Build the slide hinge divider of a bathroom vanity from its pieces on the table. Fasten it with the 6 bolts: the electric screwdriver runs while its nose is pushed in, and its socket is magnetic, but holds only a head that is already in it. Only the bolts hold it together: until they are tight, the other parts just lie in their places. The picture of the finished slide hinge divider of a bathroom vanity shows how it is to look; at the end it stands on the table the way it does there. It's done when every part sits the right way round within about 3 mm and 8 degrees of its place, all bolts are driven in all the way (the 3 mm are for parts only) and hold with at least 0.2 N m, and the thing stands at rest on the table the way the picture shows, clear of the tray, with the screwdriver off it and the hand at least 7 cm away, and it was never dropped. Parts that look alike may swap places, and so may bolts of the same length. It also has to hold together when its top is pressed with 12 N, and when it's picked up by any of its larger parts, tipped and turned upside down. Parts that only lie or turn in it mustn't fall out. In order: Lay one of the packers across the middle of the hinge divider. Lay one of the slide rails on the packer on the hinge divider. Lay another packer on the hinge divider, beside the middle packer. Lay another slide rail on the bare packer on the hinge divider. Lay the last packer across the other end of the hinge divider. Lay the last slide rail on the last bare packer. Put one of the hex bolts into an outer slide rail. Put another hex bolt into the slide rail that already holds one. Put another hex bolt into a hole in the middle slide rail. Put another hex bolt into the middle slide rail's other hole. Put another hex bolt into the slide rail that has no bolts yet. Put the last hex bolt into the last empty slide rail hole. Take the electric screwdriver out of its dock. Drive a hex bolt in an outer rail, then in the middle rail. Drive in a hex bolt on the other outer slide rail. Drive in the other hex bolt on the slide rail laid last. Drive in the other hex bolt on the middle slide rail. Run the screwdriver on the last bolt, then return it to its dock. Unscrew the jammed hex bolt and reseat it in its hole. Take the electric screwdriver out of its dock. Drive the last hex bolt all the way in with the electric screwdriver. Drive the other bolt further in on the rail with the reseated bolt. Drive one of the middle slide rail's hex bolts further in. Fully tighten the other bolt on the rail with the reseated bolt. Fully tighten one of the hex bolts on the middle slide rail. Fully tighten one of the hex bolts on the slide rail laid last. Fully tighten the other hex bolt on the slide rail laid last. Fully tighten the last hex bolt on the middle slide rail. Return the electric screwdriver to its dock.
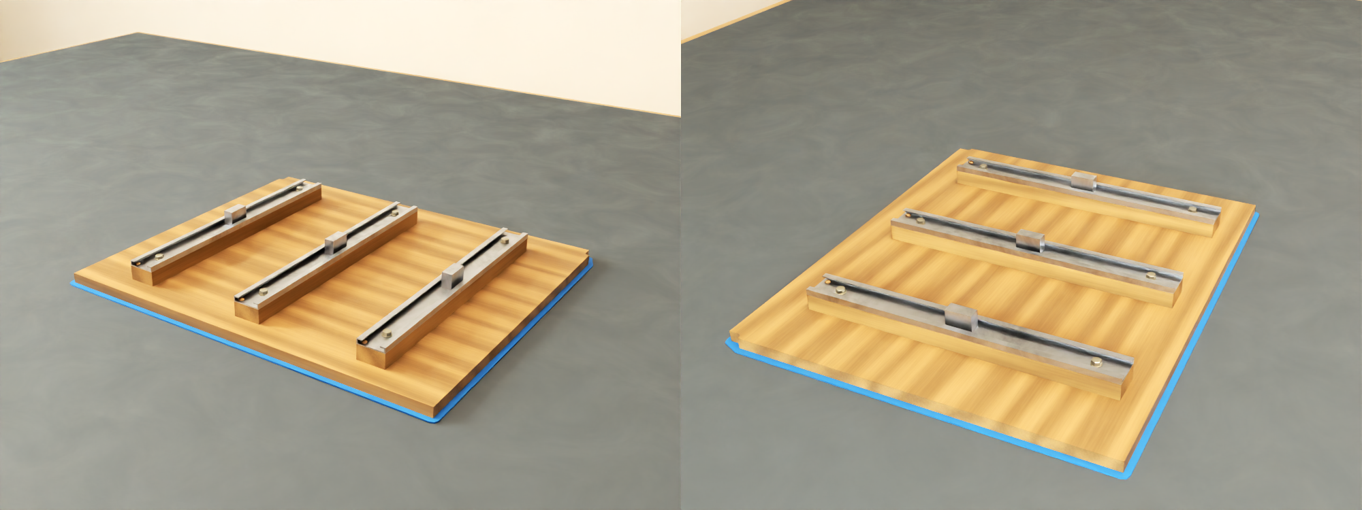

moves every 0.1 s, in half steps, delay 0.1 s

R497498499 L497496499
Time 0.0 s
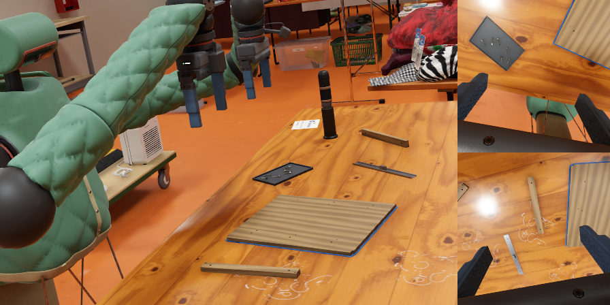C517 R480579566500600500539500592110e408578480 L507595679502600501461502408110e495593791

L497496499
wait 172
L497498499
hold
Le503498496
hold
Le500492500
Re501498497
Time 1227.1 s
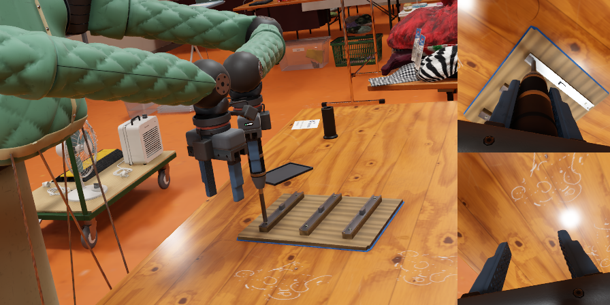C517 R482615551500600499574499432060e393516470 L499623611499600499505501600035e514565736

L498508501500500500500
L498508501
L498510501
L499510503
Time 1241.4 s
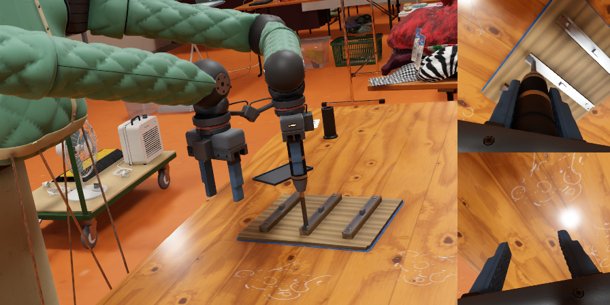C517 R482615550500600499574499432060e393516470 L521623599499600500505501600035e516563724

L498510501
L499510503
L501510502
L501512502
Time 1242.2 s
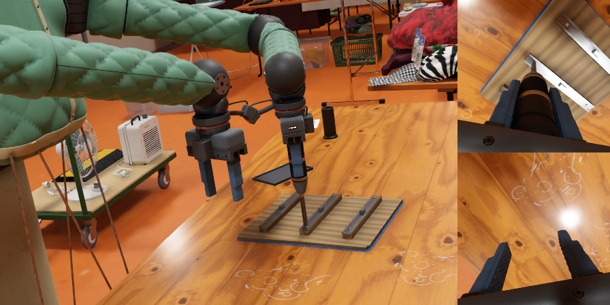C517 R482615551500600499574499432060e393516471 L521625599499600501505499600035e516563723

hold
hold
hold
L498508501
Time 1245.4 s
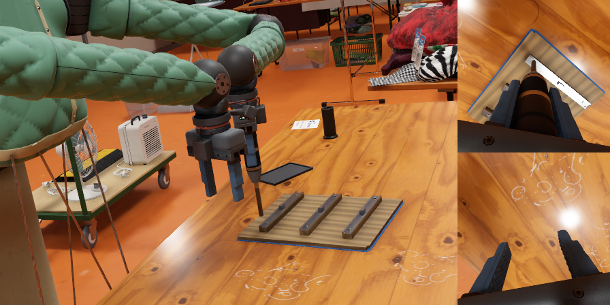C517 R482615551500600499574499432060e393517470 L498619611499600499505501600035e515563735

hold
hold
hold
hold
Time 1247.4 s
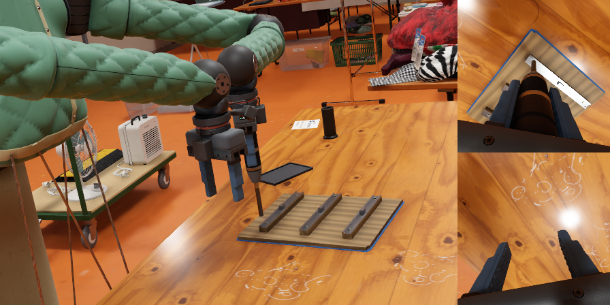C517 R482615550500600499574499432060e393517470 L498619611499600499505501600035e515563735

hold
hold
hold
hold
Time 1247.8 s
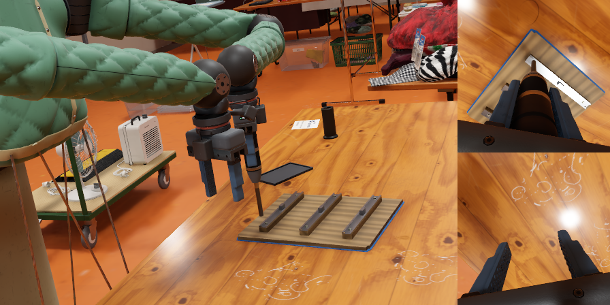C517 R482615550500600499574499432060e393517470 L498619611499600499505501600035e515563735

hold
hold
hold
hold
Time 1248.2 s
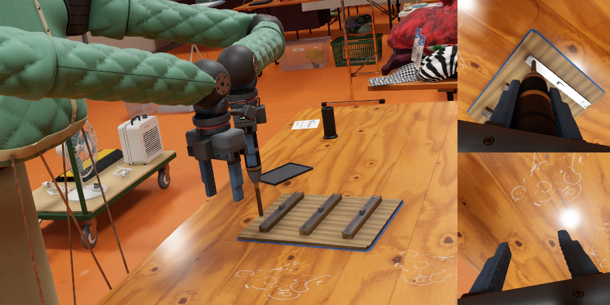C517 R482615550500600499574499432060e393517470 L498619611499600499505501600035e515563735

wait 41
L502500504
L505504504
L506504504
L506504504
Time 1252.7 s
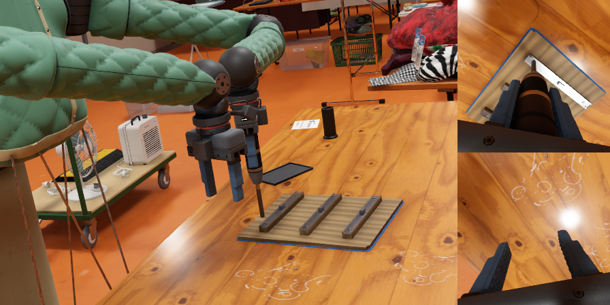C517 R482615551500600499574499432060e393517470 L499620611499600499505501600035e514564735

L505504502
L504504503
L503504501
L501506502
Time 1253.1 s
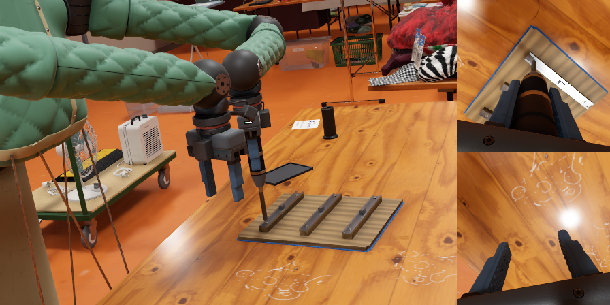C517 R482615551500600499574499432060e393517470 L500622611499600499505501600035e514565736

L498506501
L496506502
L496504502
hold
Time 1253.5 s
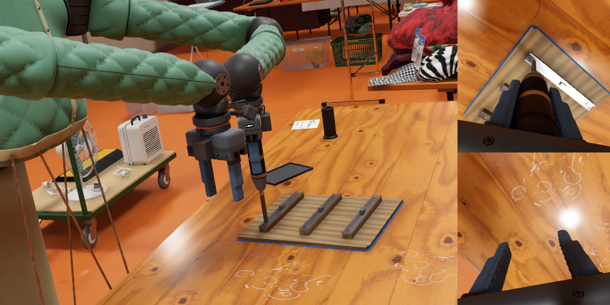C517 R482615551500600499574499432060e393517470 L500624611499600499505501600035e514565736

L498504501
L499506503
L499508503
L497508504
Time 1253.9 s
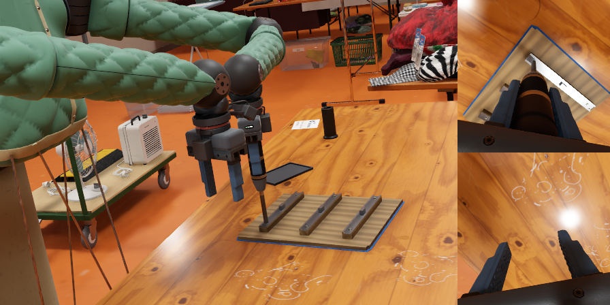C517 R482615550500600499574499432060e393517470 L500624611499600499505501600035e514566735

hold
L500508504
hold
hold
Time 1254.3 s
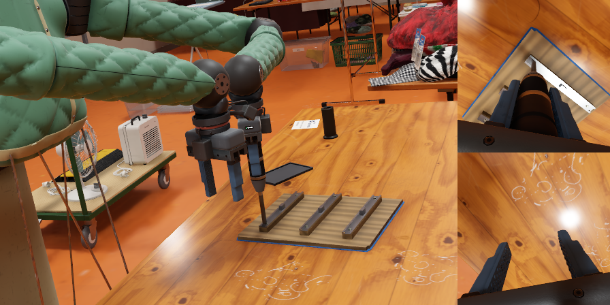C517 R482615551500600499574499432060e393517470 L499625611498600500505500600035e514566735

hold
L499508503
hold
hold
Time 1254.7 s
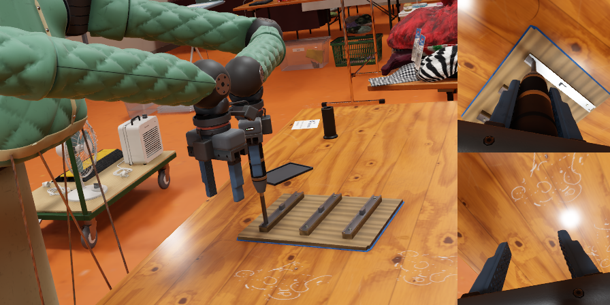C517 R482615551500600499574499432060e393517471 L500625611498600500505500600035e514566735

L496506502
hold
hold
hold
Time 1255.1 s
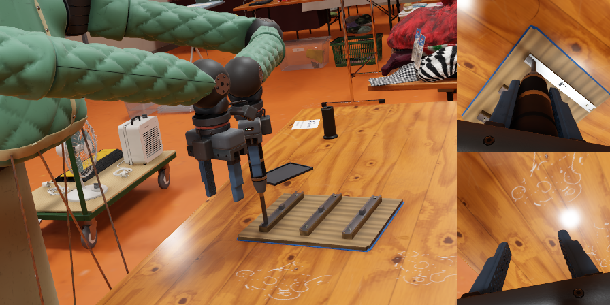C517 R482615551500600499574499432060e393517470 L500625611499600500505500600035e514566735

hold
hold
L498506501
hold
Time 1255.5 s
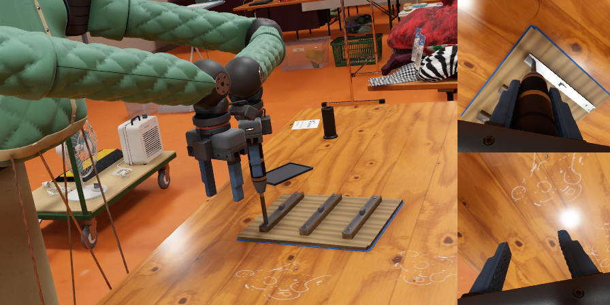C517 R482615551500600499574499432060e393517470 L500625611499600500504500600035e514566735

hold
hold
hold
hold
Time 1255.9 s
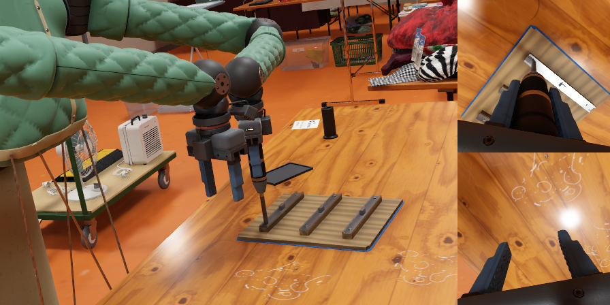C517 R482615551500600499574499432060e393517470 L500626611499600500505500600035e514566735

hold
hold
L496500502
L496488502
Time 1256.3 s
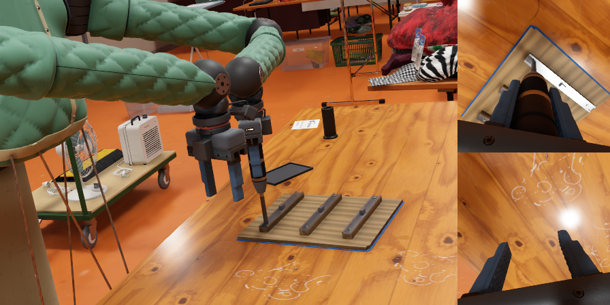C517 R482615551500600499574499432060e393517470 L500625611499600500505500600035e514566735

L501470497
L511452490
L528446481
L553468468
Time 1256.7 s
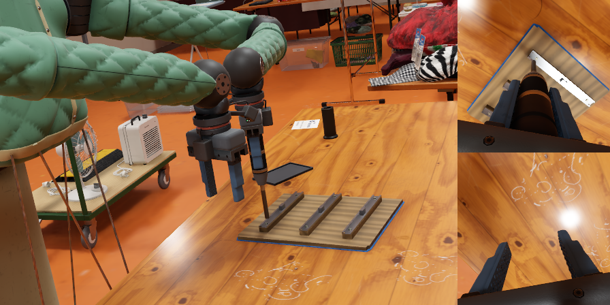C517 R482615550500600499574499432060e393517470 L502619609499600499505501600035e515564734

L564490463
L562496464
L549496473e506492468
L534496483
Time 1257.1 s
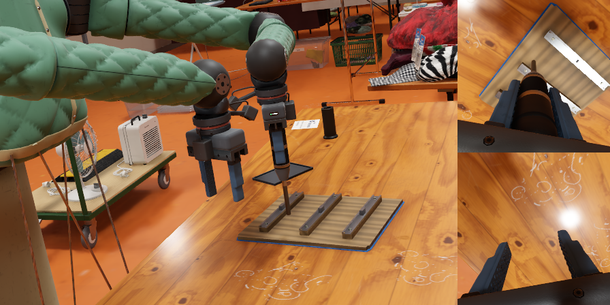C517 R482615550500600499574499432060e393516470 L515617601498600500505500600035e517561727

L521496492
L513500498
L508502498
L502504499
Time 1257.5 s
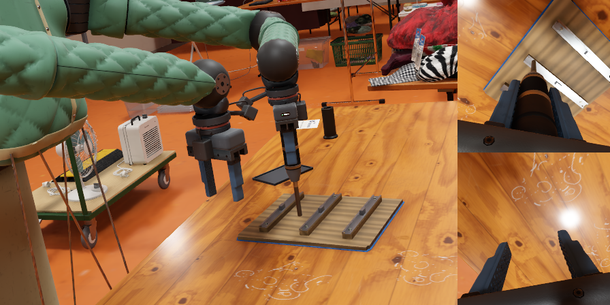C517 R482615551500600499574499432060e393516470 L519618599499600500505501600035e517560725

L500504500
hold
hold
hold
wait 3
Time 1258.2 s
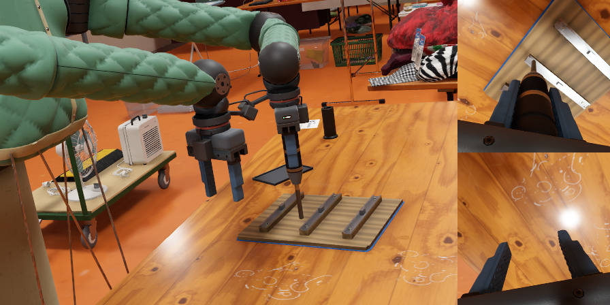C517 R482615550500600499574499432060e393516470 L519619599499600500505501600035e517561725

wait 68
L499496503
L502500504
L505502502
L505504502
L505504502
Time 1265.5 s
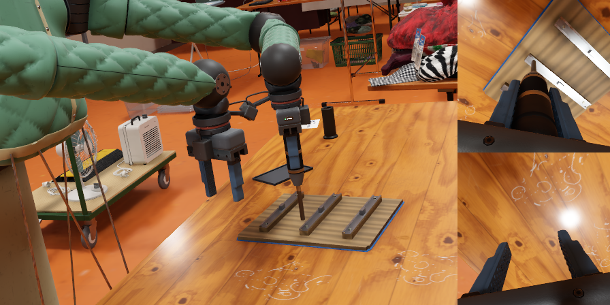C517 R482615550500600499574499432060e393516470 L520620599499600500505501600035e517561725

L505504502
L503504501
L501506502
L499506503
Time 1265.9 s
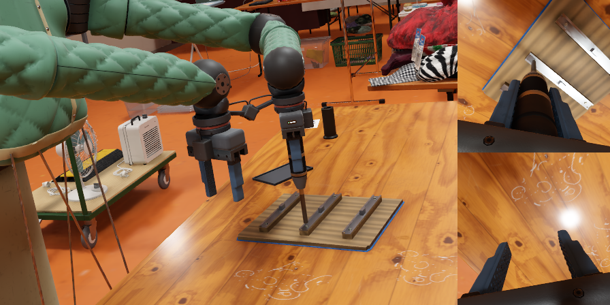C517 R482615550500600499574499432060e393516470 L521622599499600500505500600035e517562724

L499506503
L499506503
L498502501
L498502501
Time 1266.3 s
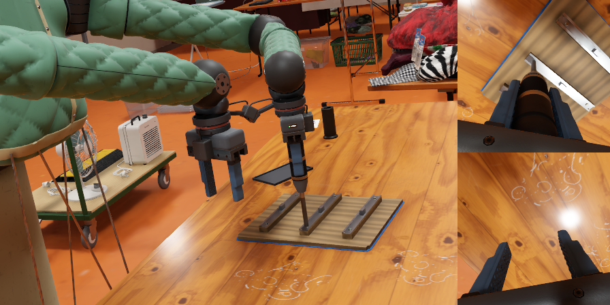C517 R482615550500600499574499432060e393516470 L521624599499600500505500600035e516563724

L499504503
L499506503
L499506503
L499506503
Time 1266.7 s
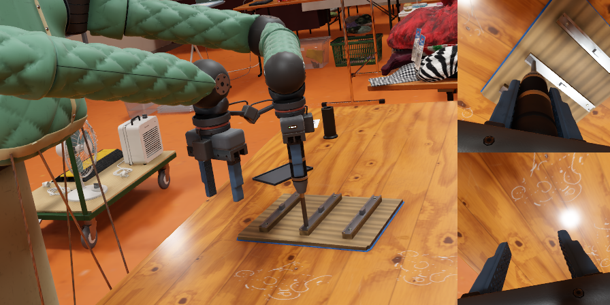C517 R482615551500600499574499432060e393516471 L521625599499600500505500600035e516563724

L499506503
L499506503
hold
L496504502
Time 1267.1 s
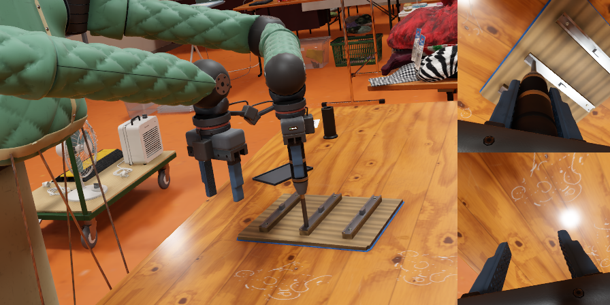C517 R482615551500600499574499432060e393516471 L522625599498600500504500600035e516564724

hold
hold
L498504501
hold
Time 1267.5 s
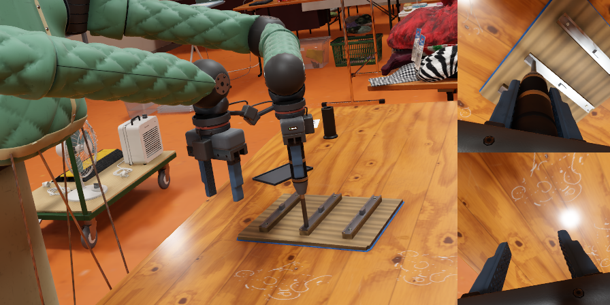C517 R482615550500600499574499432060e393516470 L521625599499600500504500600035e516564724

hold
L499504503
L499506503
hold
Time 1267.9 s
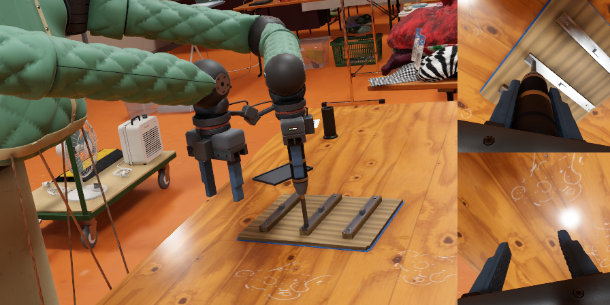C517 R482615550500600499574499432060e393516471 L522625599499600500505500600035e516564724

L498506501
hold
hold
hold
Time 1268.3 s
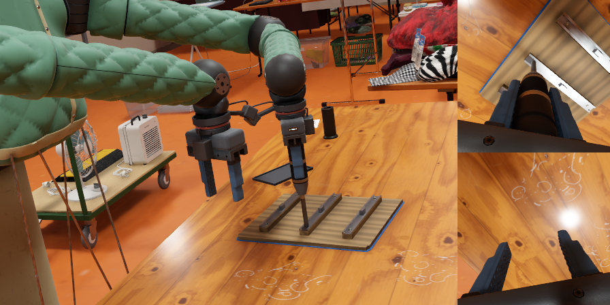C517 R482615550500600499574499432060e393516471 L521626599499600500505500600035e516564724

hold
hold
hold
hold
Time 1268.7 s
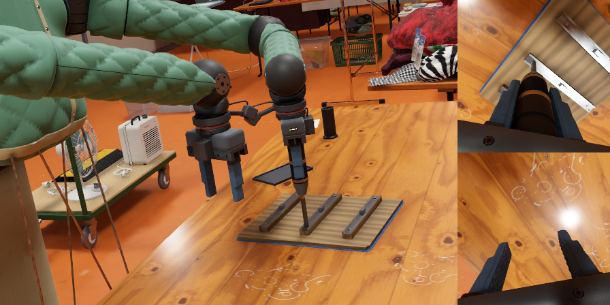C517 R482615551500600499574499432060e393516471 L521626599499600500505500600035e516564724

hold
hold
L499500503
L499486503
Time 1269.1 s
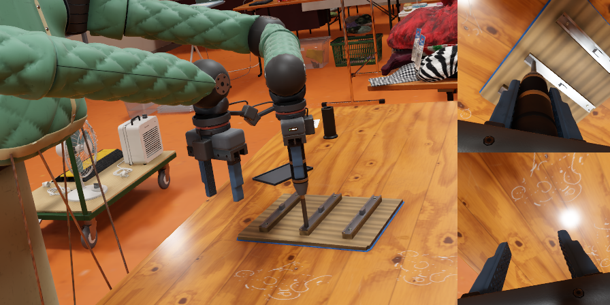C517 R482615550500600499574499432060e393516471 L522625599499600500505500600035e516564724

L504468498
L513450491
L533446481
L553468468
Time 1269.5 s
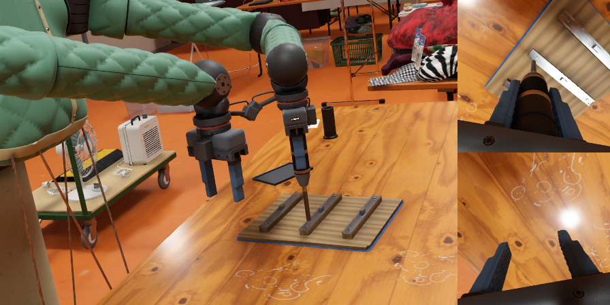C517 R482615550500600499574499432060e393516470 L524619597499600499505501600035e517561723

L564490463
L560498467e506492450
L545498475
L530496485
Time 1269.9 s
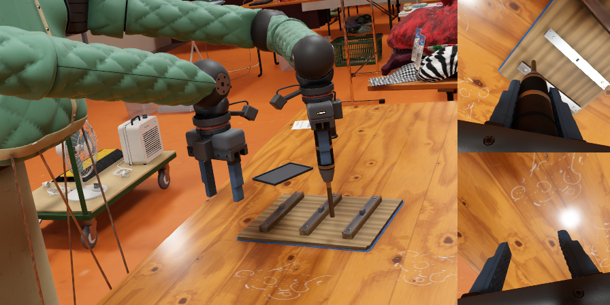C517 R482615550500600499574499432060e393516470 L537617589499600500505500600035e519559715

L520496490
L513496495
L506500499
L503506501
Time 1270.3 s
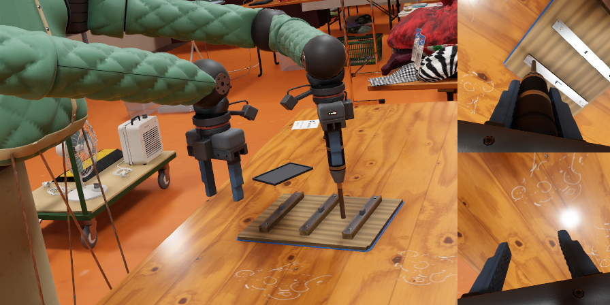C517 R482615551500600499574499433060e393516470 L541617587499600500505500600035e519558712

L501506502
hold
hold
hold
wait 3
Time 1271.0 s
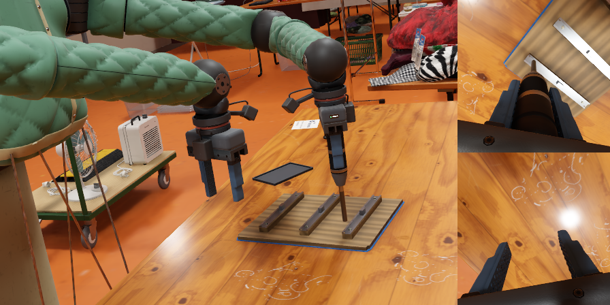C517 R482615550500600499574499432060e393516470 L541619587499600500505500600035e519559711

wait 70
L501498502
L503502501
L504504500
L504504500
L505504502
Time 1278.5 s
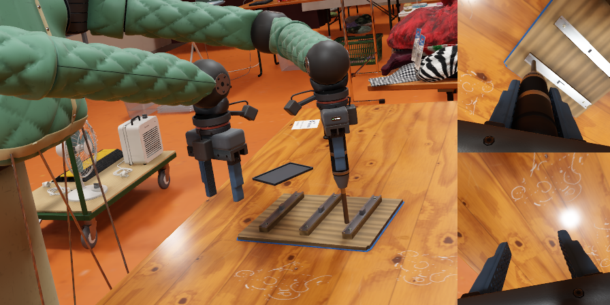C517 R482615550500600499574499432060e393516470 L543621586499600500505500600035e519559711

L504502503
L501502502
L501504502
L501506502
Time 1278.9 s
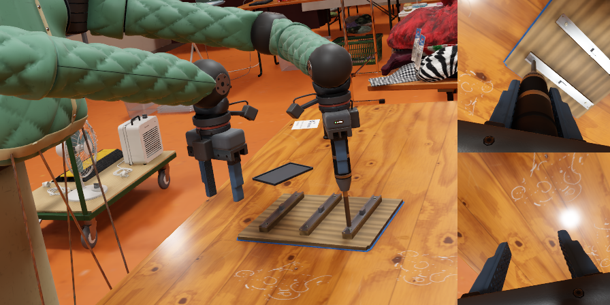C517 R482615550500600499574499432060e393516470 L543622586499600500505500600035e518560710

L499506503
L499504503
L499502503
L499506503
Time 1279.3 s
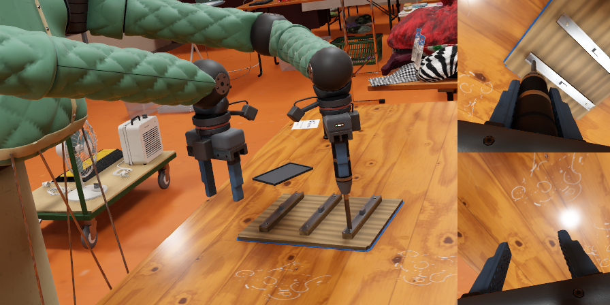C517 R482615550500600499574499432060e393516470 L543624586499600500505500600035e518561710

L497506504
L497506504
L498508505
L500508504
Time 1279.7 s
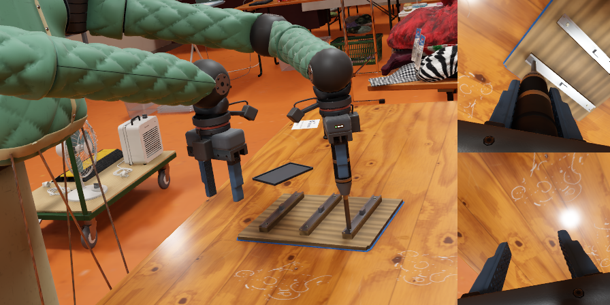C517 R482615550500600499574499432060e393516471 L543624586498600499505501600035e518561710

hold
L499508503
hold
hold
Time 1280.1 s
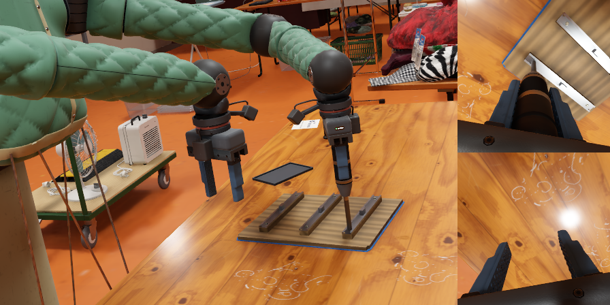C517 R482615550500600499574499432060e393516471 L543625587499600500505500600035e518561710

hold
L499504503
hold
hold
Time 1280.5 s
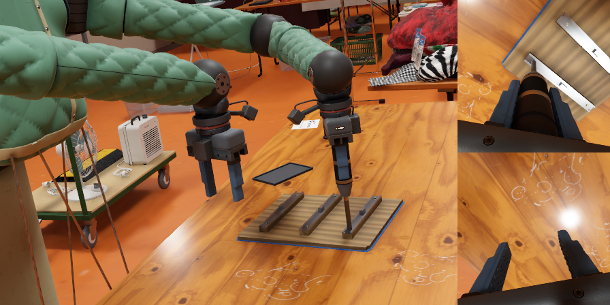C517 R482615551500600499574499432060e393516471 L543625587499600500505500600035e518561710

hold
L497506504
hold
hold
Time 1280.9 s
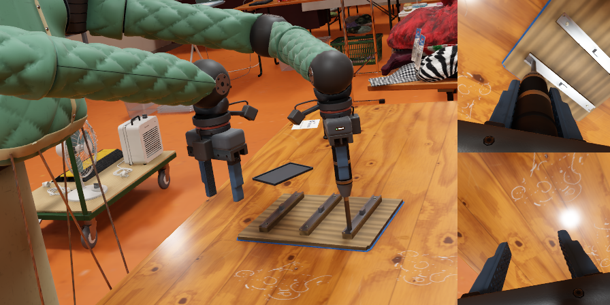C517 R482615550500600499574499432060e393516471 L543625587499600500505500600035e518561710

hold
hold
L498506501
hold
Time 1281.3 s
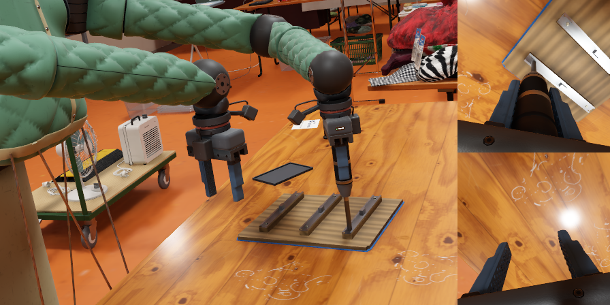C517 R482615551500600499574499432060e393516471 L543626587499600500504500600035e518562710

hold
hold
L497506504
hold
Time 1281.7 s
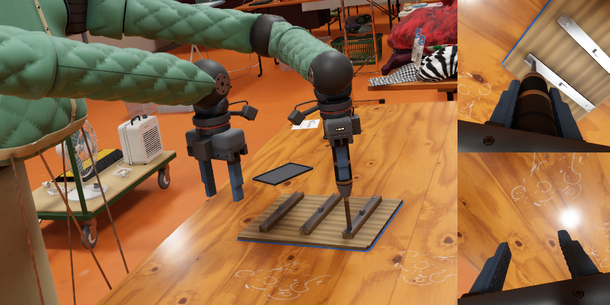C517 R482615550500600499574499432060e393516471 L543626587499600500505500600035e518562710

hold
hold
hold
hold
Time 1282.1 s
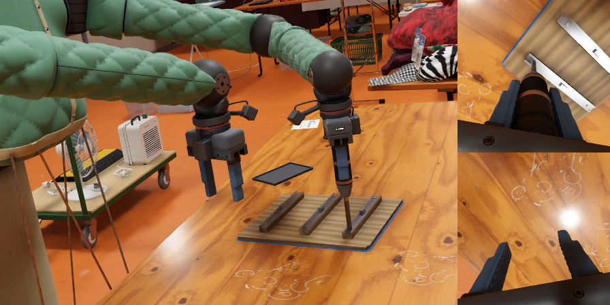C517 R482615550500600499574499432060e393516471 L543626587499600500505500600035e518562710

hold
L498504501
L498490501
L498472505
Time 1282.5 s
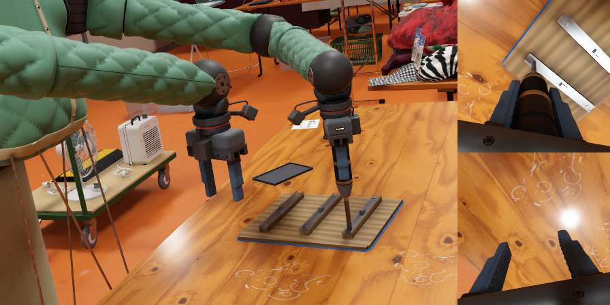C517 R482615550500600499574499432060e393516471 L543625587499600500505500600035e518562710

L507456523
L519444546
L533460573e503478550
L540484592
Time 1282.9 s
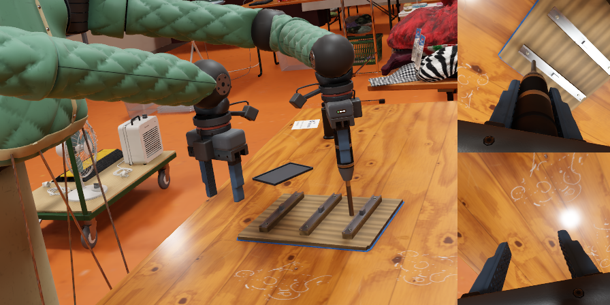C517 R482615550500600499574499432060e393516471 L546617593499600499505501600035e519558715

L547494602
L548494599
L543496588
L535498572e492494542
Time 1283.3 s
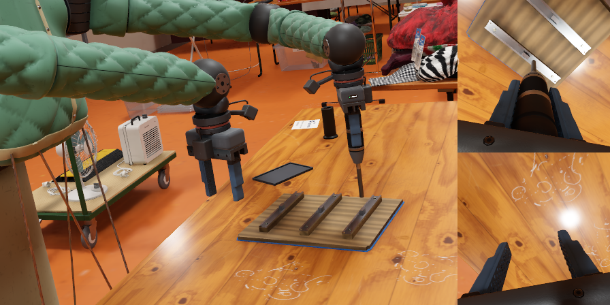C517 R482614551500600499574499432060e393516470 L556616613499600499505501600035e517555732

L525498554
L516496537
L509498522
L505500515
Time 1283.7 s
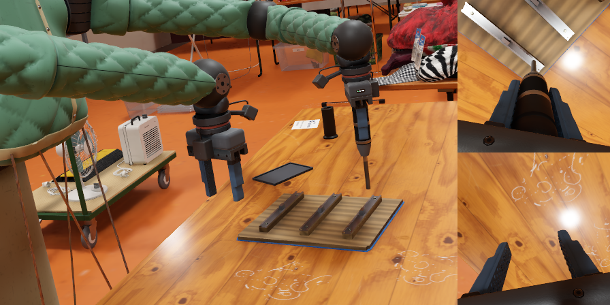C517 R482615551500600499574499432060e393516470 L562617624499600500505500600035e515554742

L502504508
L500504504
L498500501
L498496501
